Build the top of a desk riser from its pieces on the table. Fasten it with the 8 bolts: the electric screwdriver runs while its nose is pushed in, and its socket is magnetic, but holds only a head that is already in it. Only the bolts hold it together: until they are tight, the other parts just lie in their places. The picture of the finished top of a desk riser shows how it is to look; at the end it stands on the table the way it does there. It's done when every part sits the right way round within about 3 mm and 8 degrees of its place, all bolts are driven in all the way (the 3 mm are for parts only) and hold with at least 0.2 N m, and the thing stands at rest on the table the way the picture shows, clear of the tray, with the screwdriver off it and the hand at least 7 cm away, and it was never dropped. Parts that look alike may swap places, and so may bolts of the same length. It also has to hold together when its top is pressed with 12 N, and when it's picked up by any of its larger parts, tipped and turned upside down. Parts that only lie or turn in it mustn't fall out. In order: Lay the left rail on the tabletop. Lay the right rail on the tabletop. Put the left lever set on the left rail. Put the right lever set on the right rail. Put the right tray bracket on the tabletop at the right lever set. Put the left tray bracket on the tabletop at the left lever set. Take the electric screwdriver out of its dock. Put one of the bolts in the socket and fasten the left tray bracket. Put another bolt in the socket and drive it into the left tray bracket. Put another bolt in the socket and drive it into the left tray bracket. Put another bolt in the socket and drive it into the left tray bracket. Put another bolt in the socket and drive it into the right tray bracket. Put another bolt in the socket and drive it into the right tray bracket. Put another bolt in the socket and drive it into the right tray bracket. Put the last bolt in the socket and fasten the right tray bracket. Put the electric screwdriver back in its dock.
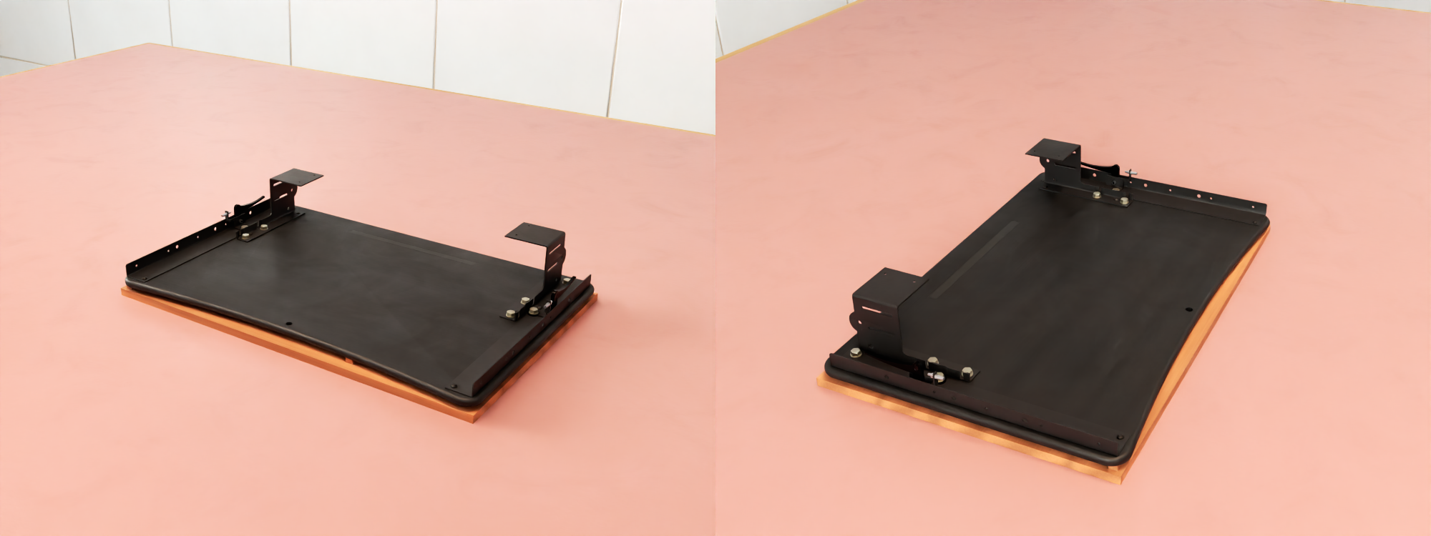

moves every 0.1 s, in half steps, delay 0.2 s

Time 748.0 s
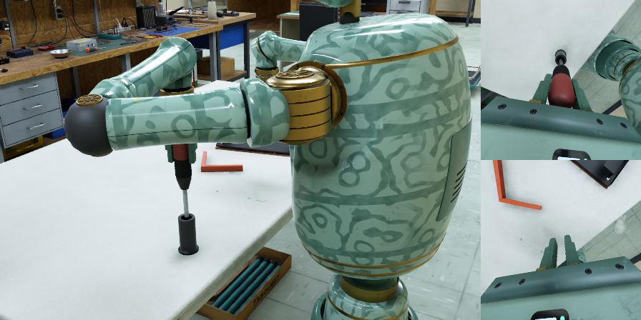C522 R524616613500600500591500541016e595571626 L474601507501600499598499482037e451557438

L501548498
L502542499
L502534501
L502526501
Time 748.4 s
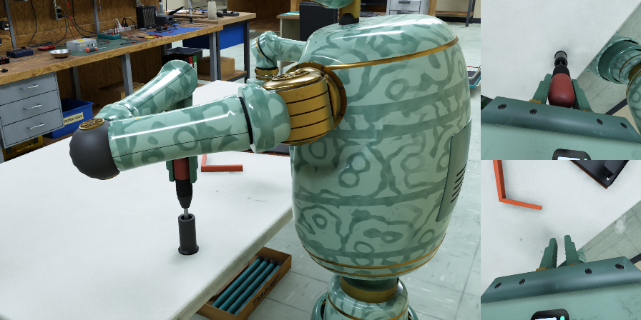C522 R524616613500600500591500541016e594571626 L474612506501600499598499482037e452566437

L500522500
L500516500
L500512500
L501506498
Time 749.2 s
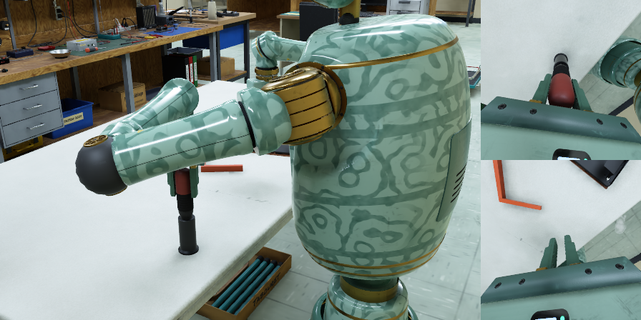C522 R524616613500600500591500541016e594571626 L474621507501600500598499482037e453573436

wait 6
L501500498498500501530
hold
hold
hold
L500498500
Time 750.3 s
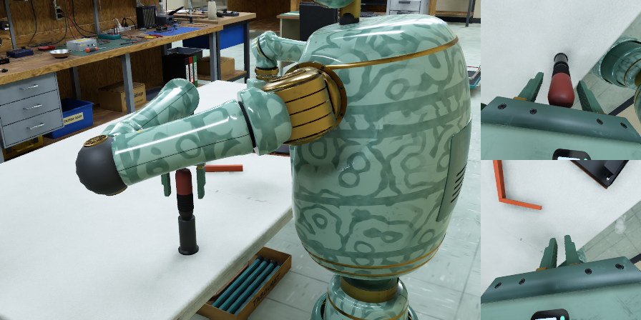C522 R524616613500600500591500541016e594571626 L474622507501600500598499482066e453573437

L502488499
L501476498
L499460498
L498448501
L499436502
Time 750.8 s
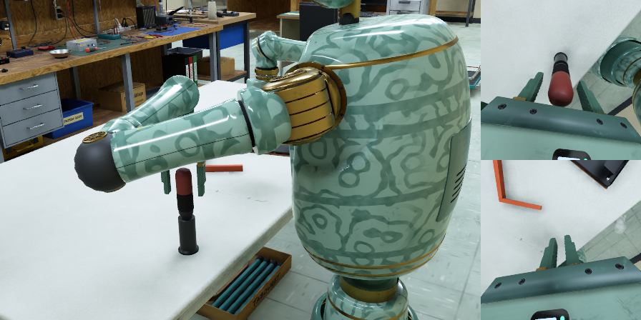C522 R524616613500600500591500541016e594571626 L474620506501600499598499482067e453571437

L499432502e493454506
L500434500
L499444498
L500460500
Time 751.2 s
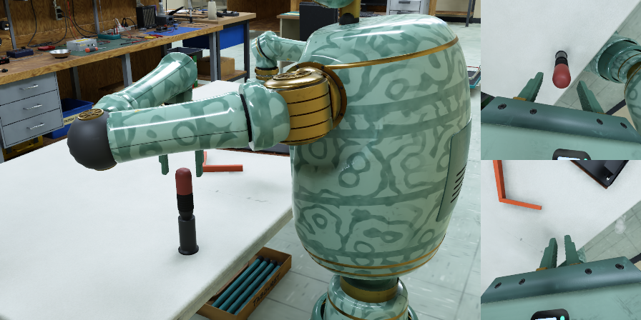C522 R524616613500600500591500541016e594571626 L474607507501600499598499482067e451562438

L500472500
L500484500
hold
hold
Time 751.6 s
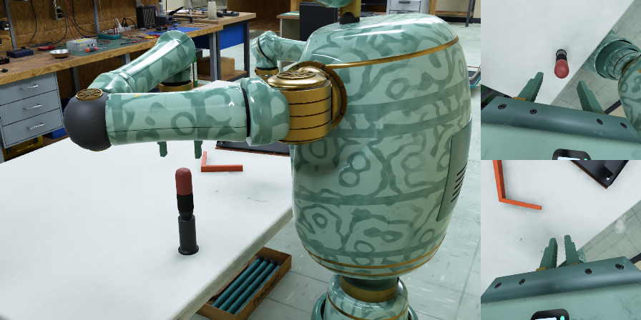C522 R524616613500600500591500541016e595571626 L474597507501600499598499482067e450554438

hold
hold
hold
hold
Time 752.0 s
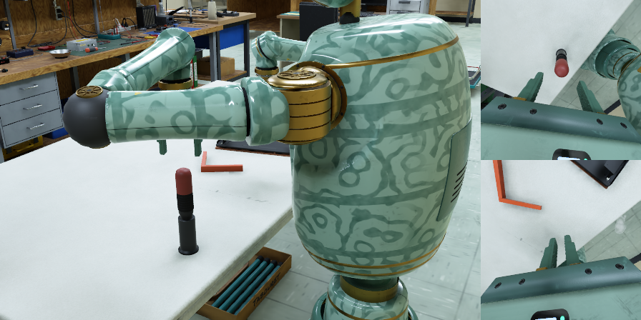C522 R524616613500600500591500541016e595571626 L473597507501600499598499482067e450554438

hold
hold
hold
hold
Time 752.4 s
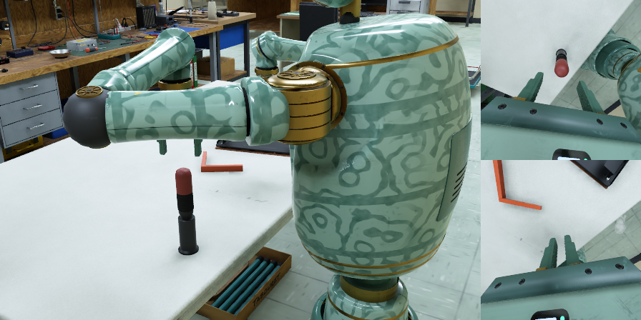C522 R524616613500600500591500541016e595571626 L473597507501600499598499482067e450554438

done
